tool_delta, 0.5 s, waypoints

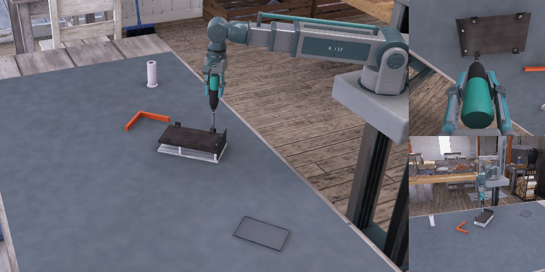R 53 877 1676, -2 100 -2, -94 -1 33, 34. Base. Camera 1097, 1 54 84, 100 -2 0

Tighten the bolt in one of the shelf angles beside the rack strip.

R500501502500500500466 B500500500
